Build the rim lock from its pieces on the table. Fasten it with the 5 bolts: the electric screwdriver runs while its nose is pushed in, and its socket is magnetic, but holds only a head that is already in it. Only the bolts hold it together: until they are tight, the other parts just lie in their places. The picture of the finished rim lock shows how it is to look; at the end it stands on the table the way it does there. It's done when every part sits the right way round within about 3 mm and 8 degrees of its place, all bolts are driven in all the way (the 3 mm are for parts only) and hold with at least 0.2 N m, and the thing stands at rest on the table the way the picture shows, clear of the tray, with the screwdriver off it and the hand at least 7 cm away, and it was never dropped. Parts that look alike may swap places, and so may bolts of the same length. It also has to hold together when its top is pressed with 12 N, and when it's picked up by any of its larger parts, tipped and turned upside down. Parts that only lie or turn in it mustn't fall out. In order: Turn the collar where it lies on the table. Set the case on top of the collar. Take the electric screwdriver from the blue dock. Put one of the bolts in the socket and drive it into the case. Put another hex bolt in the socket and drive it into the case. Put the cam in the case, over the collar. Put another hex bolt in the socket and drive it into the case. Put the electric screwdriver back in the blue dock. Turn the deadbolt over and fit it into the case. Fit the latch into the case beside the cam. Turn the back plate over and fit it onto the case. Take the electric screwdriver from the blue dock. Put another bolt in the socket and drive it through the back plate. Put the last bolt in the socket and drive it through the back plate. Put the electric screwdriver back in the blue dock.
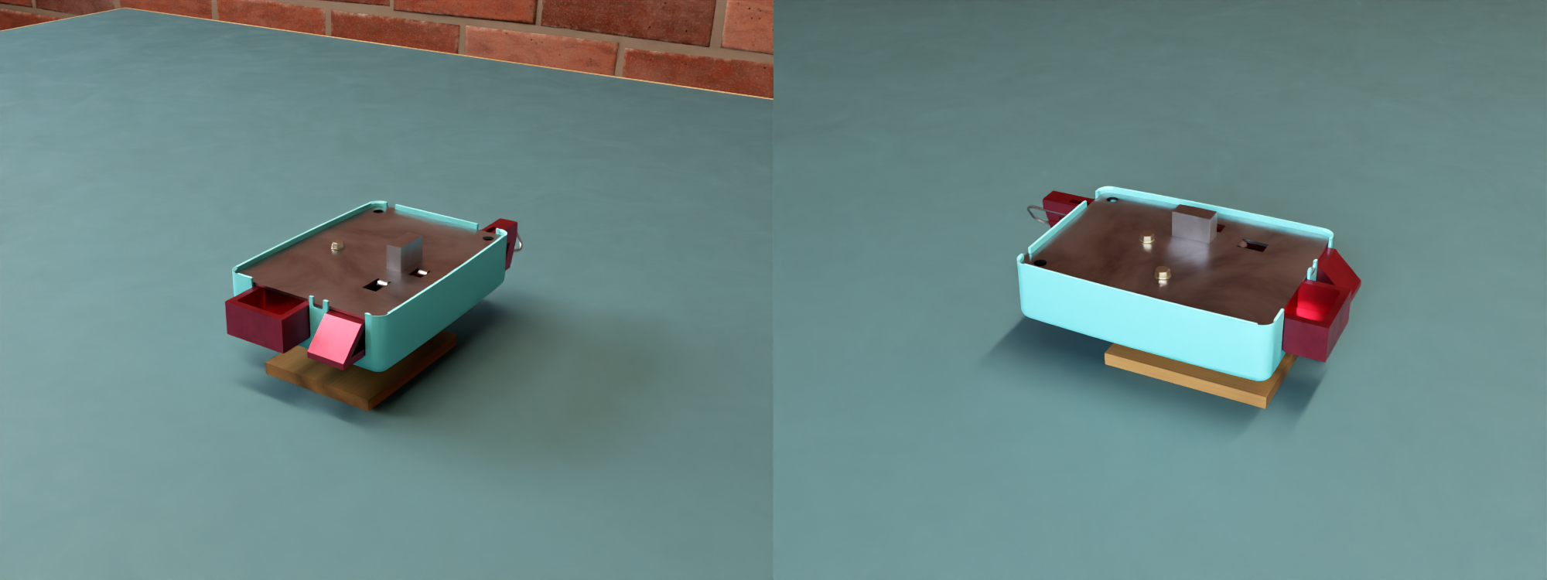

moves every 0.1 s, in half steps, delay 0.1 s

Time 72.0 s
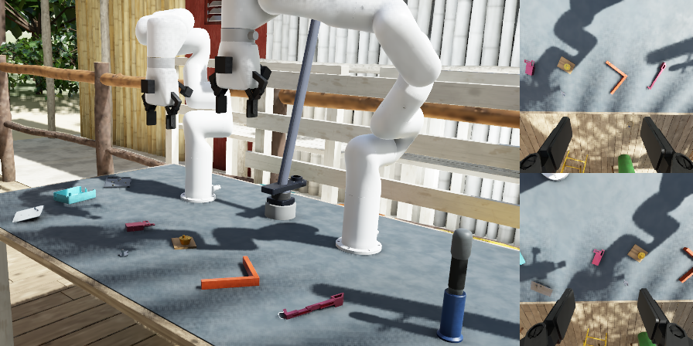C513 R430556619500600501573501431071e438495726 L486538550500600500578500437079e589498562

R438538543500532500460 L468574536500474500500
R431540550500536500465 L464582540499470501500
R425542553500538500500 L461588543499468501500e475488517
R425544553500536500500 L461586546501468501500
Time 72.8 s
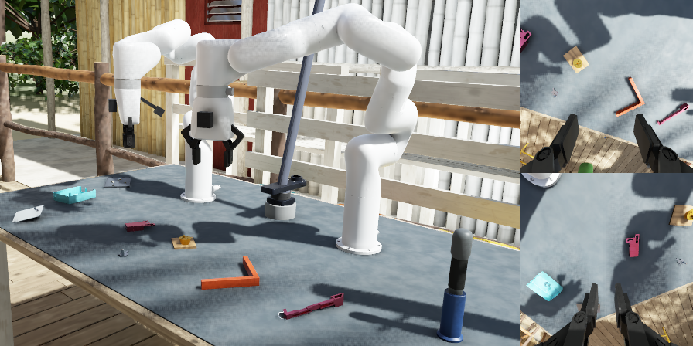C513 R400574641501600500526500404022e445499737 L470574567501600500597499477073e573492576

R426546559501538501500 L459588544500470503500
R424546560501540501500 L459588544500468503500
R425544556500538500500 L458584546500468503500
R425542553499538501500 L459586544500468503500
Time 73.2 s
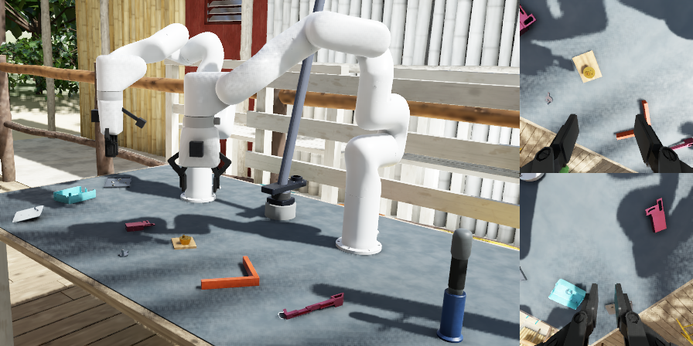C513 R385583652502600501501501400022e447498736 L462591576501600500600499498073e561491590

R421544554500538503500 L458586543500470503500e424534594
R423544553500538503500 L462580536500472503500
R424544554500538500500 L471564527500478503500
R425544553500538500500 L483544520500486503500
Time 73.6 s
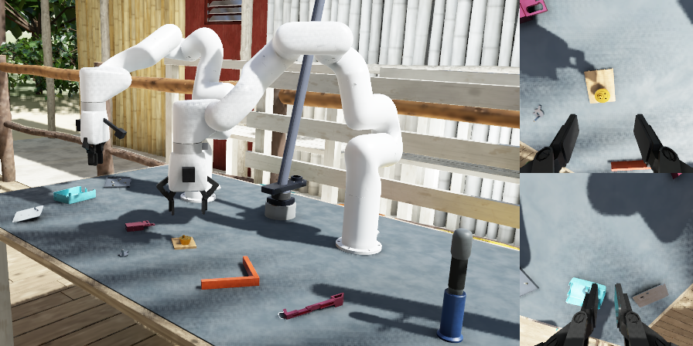C513 R369593664502600500472501404022e446495727 L454609585501600500598499521073e544498610

R427544551500538503500 L490522510500492503500
R424546554500538503500 L496510504
R428542550499536501500
R432538546500534503500
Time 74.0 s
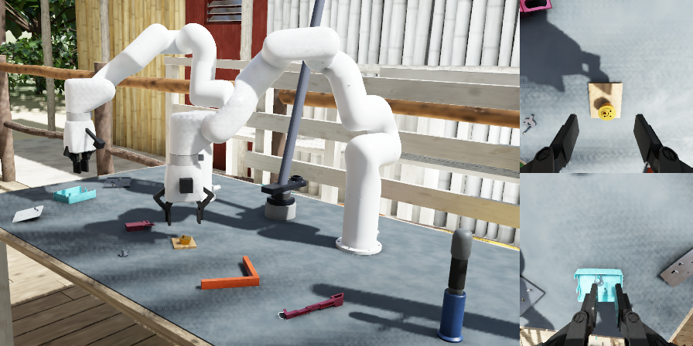C513 R351604678502600500443501418022e437491702 L451615587500600500596500528073e540501613

R448534533500526503500
R469532517500518503500
R486524506501510501500e484514456
hold
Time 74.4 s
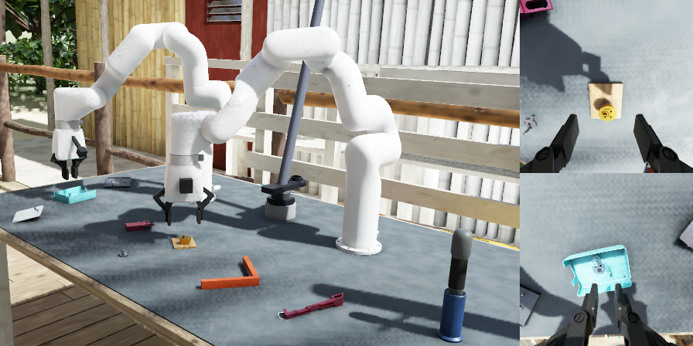C513 R342611684502600499429501429022e432494684 L451615587500600500596500528073e540501613

R500500497499500501500
hold
hold
hold
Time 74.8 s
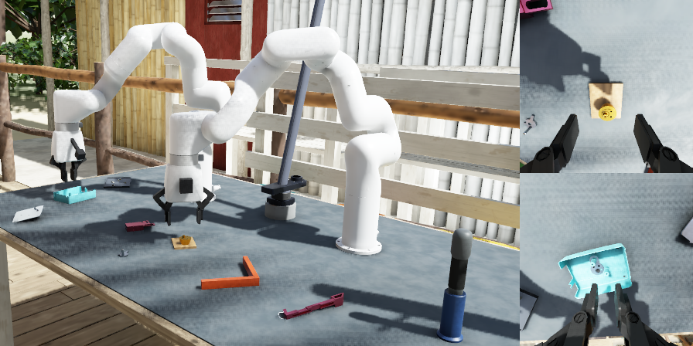C513 R341612684501600499428500430022e431495682 L451615587500600500596500528073e540501613

hold
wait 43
L500512500
L500526497e485512513
L500544497
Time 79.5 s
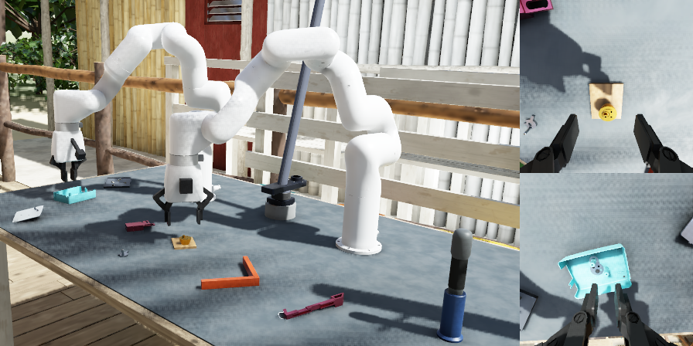C513 R341612684501600499428500430022e431495682 L451616587500600500596500528073e539501614

L499552499
L501548499
L501532499
L499518499
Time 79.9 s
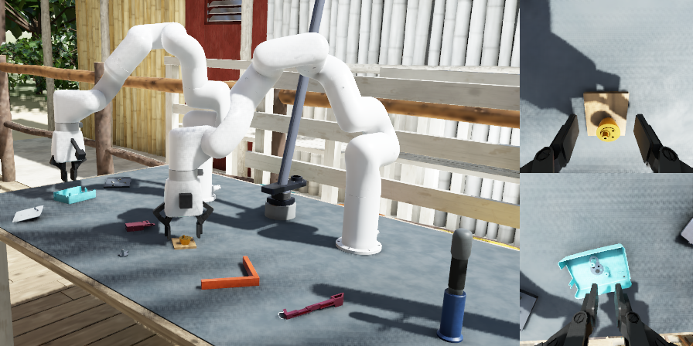C513 R341612684501600499428500430022e431495682 L451627587500600500596500528073e533506616

L500512500
hold
L500502500
hold
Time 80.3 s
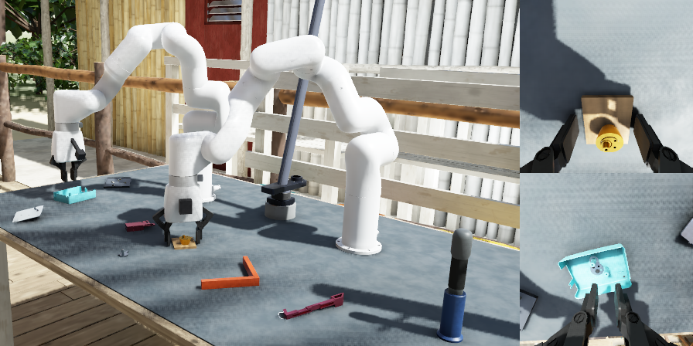C513 R341612684501600499428500430022e431495682 L451629586500600500596500528073e532507617

L500500500500500500460
L500500500500500500460
L500500500500500500460
L500500500500500500460
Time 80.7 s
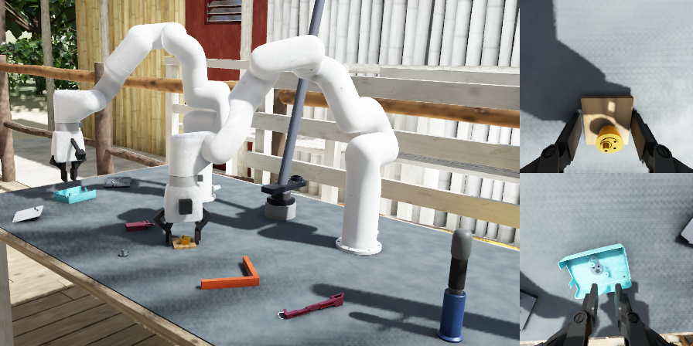C513 R341612684501600499428500430022e431495682 L451629587500600500596500528062e532507617

L501502501500500500460
L501502501500500500490
L501502501500500500490
L501502501500500500490
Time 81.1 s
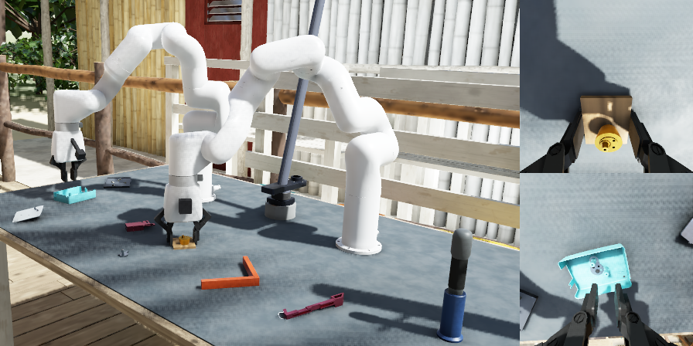C513 R341612684501600499428500430022e431495682 L451629586500600500596500528058e532507616

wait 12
L501500501500498500500
L501496501500492500500
L501494501500480500500
L499494499501466501500e502504513
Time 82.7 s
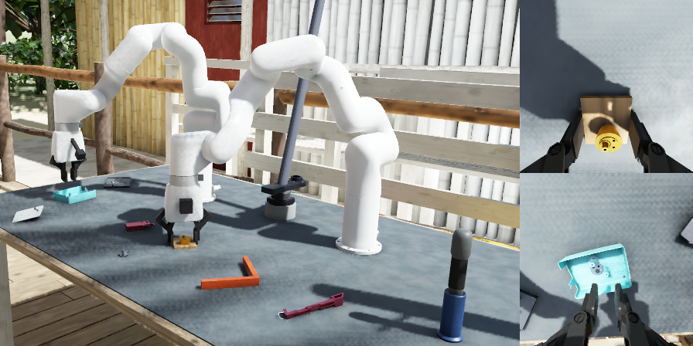C513 R341612684501600499428500430022e431495682 L452629587500600500595500532058e533507617

L499496499501454501500
L497496500500446500500
L497496500500446500500
L500500500500456500500
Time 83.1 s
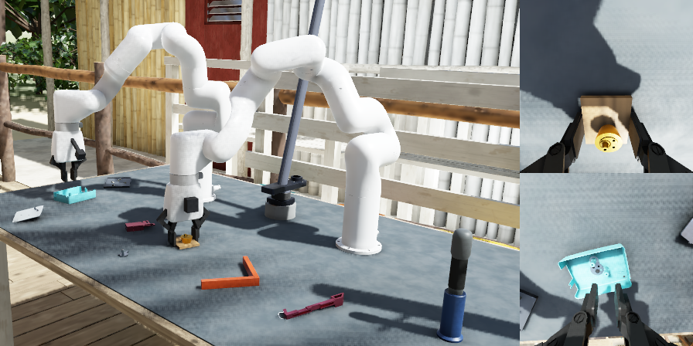C513 R341612684501600499428500430022e431495682 L451628587499600500577500564058e533508620

L501502499500468500500
L500506500500484500500
L500506500
L501504501
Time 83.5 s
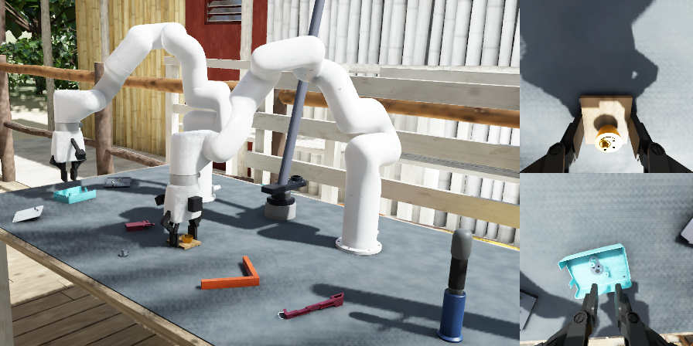C513 R341612684501600499428500430022e431495682 L452629586499600500563500578058e533509621

L500502500500500500515
hold
hold
L500500500
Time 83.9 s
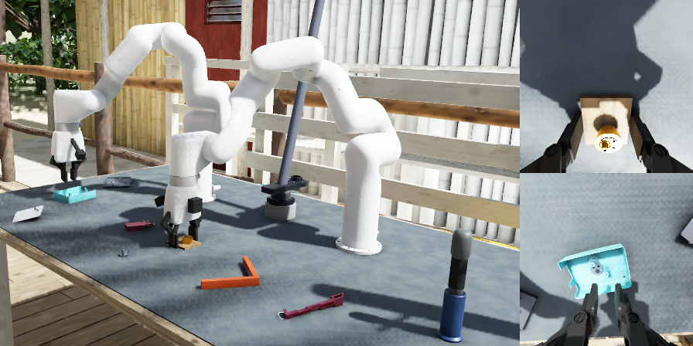C513 R341612684501600499428500430022e431495682 L452629586500600500563500578067e532509621

hold
hold
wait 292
R500502500
R500508500
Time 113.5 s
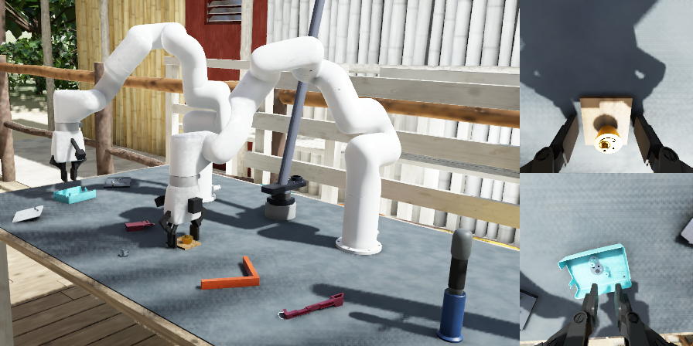C513 R341612684501600499428500430022e431495682 L452629586499600500563500578073e532509621

R501518499
R501534499
R501546499499500499500
R501546499
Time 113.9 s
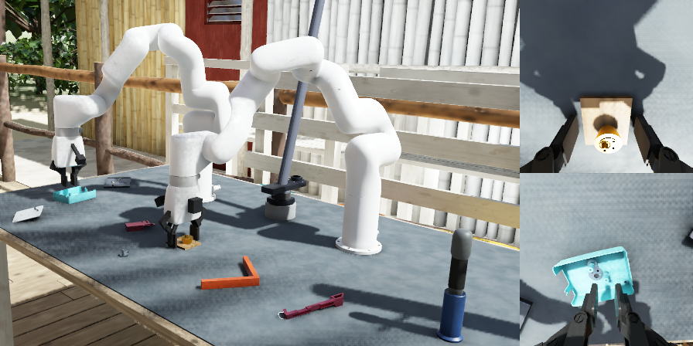C513 R342619684502600499428501430022e428498678 L452629586499600500563500578073e532509621

R500538500
R500528500
R500518500
R501512499
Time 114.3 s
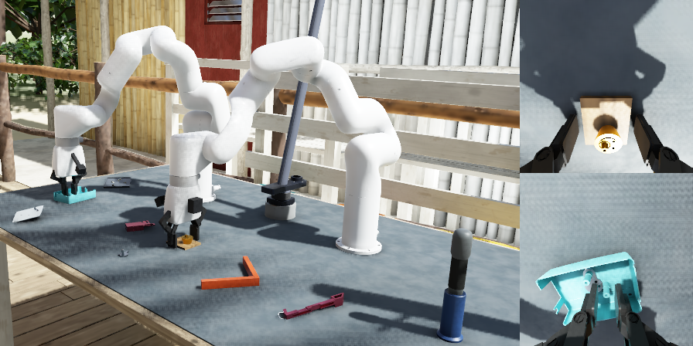C513 R342625684502600499428501430022e424500675 L452629586499600500563500578073e532509621

hold
hold
R499500499500500500477
hold
hold
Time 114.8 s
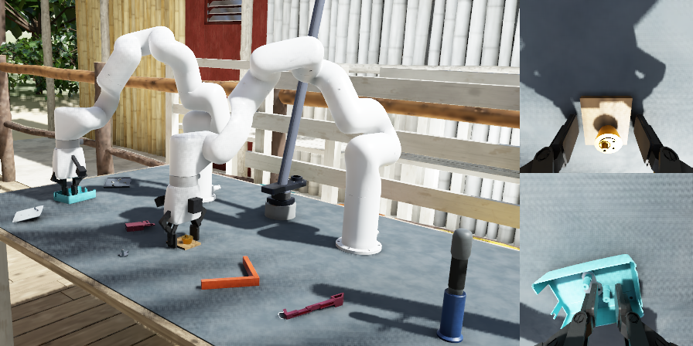C513 R342626683502600499428500430022e424501674 L452629586499600500563500578073e532509621

hold
hold
hold
hold
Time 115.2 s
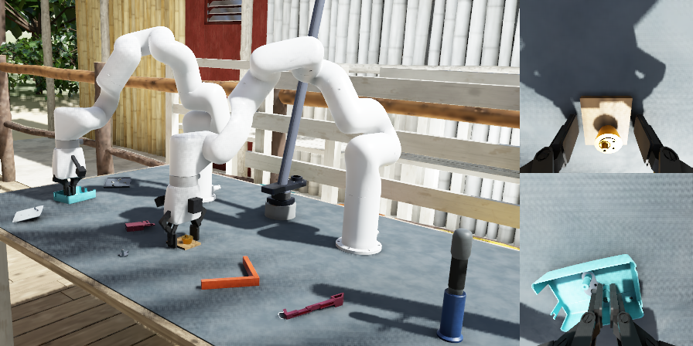C513 R342626683502600499428501430008e423501674 L452629586499600500563500578073e532509621

hold
hold
hold
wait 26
R500488500 L500490500e506498506
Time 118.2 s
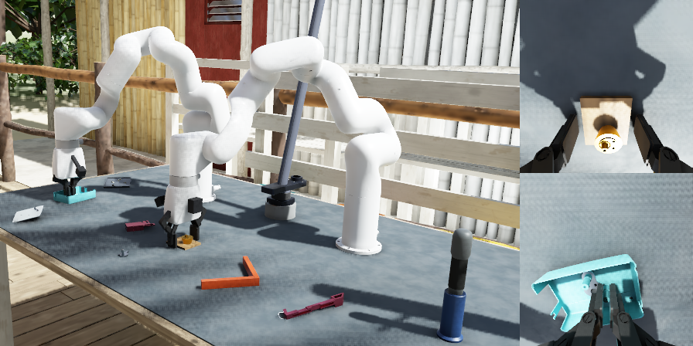C513 R341626683502600499428501430008e423501674 L452629586499600500563500578073e532509621

R501472501e517490508 L500474500
R503454497500496500500 L500450500
R513442490500490500500 L499430499500498500487
R522434477500484500500 L499418501500490500500
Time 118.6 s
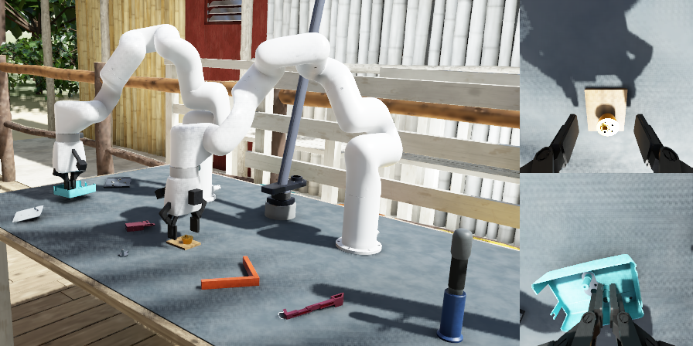C513 R342619683501600499430500429008e427498677 L452621586499600500563500578073e535507621

R536430466500478500500 L499410504500484500500e542472488
R555446453501474499500 L499404501500478497500
R572472439501474499500 L497394503500474497500
R581490426501472499500 L499390496500472500500e541476478
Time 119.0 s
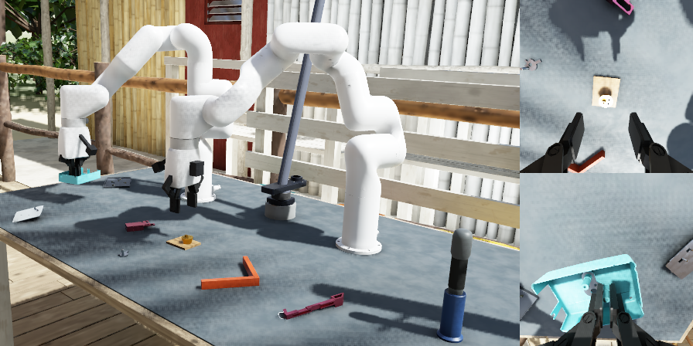C513 R351607675501600499442500418008e437491701 L452602587499600500552500585060e545500617

R580494422500470500500 L504390496500472500500
R577496427499472499500 L514394489500470497500e541480476
R577494427499474499500 L528400477500466497500e542486486
R574492427500474500500 L546418461500464497500
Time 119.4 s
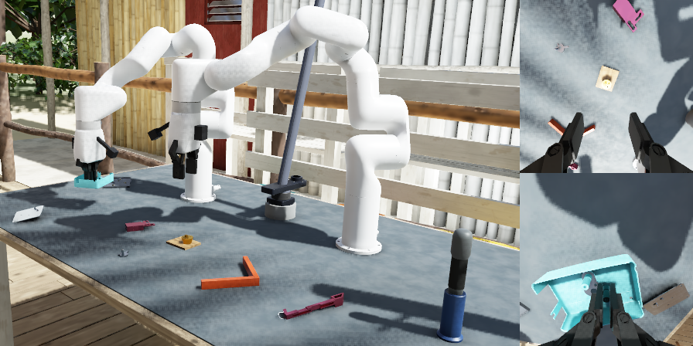C513 R371606656502600499464500407008e440492718 L455576584498600500528501596060e558494611

R573496429500474500500 L566442447500464497500
R574498427500472500500 L579464437500466497500
R577498424500472500500 L583480436501470499500
R577498427500474500500 L586494436501472499500
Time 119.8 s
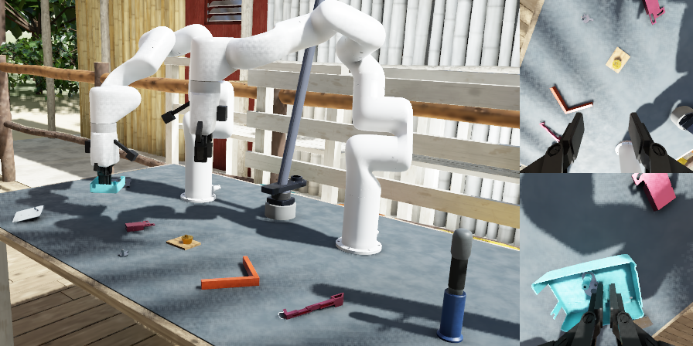C513 R385605642501600500481500402008e439492717 L468567573499600499506501600060e564495619

R583498424500472500500 L589498433500472497500
R579496426500474500500 L586500436500474497500e514514528
R579496426500472500500 L589502433501472499500
R573496429500474500500 L584502434501472499500
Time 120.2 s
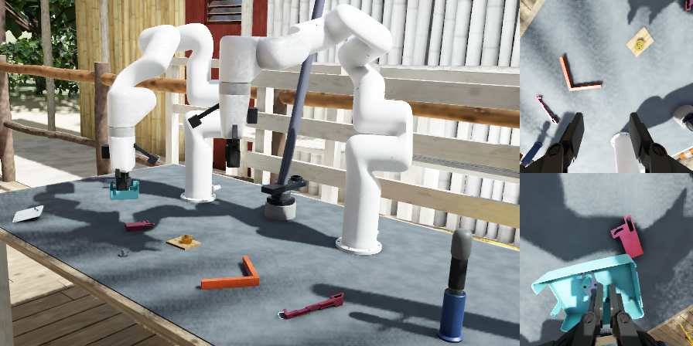C513 R403605625501600501502501400008e439491711 L488567558499600500485500599060e569499628

R574498430499474499500 L581500434499472499500e499508513
R579496426499472499500 L584498431499472499500
R580498424500472500500 L583498433499474499500
R579498426500474500500 L582498434500474497500e487498496
